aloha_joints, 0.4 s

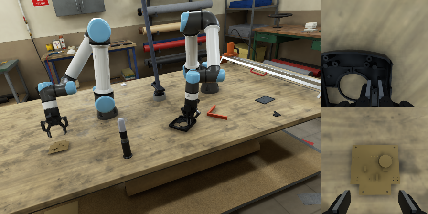R joints -92 -8 147 139 68 89, 275 -726 66, 38 -1 -93, -3 -100 0, 73. L joints 28 22 115 139 85 -28, 461 34 33, -2 -9 -100, 82 57 -7, 8. Camera 1444 -449 684, -85 27 -45, 34 94 -9
[0.482, 0.388, 2.005, 2.423, 1.478, -0.483, 0.09, -1.608, -0.135, 2.562, 2.424, 1.180, 1.558, 0.85]

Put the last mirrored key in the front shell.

[0.472, 0.332, 1.984, 2.341, 1.481, -0.481, 0.11, -1.608, -0.135, 2.562, 2.424, 1.180, 1.558, 0.85]
